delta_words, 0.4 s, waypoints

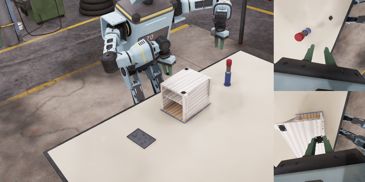R 89 1008 1603, 11 99 8, -76 3 65, 26. L 449 1010 1879, 0 100 1, -59 -1 80, 34. Base. Camera 1272, -6 57 82, 100 10 0

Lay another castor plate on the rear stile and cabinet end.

R left 11 down 26 near 1 tipnear 4 cw 7 tipleft 6 close 5 L right 0 tipaway 0 B500500500
